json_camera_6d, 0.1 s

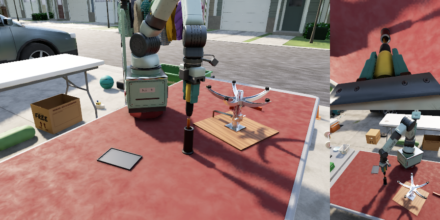R 95 -45 891, -2 92 39, 52 34 -78, 34. Camera 548, 1 -92 -40
{"arm": {"position": [0.095, -0.045, 0.891], "rotation": [0.856, -0.191, 0.480, 0.517, 0.345, -0.784], "gripper": 0.034}}

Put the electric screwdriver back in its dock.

{"arm": {"position": [0.096, -0.022, 0.901], "rotation": [0.856, -0.191, 0.481, 0.517, 0.344, -0.784], "gripper": 0.000}}
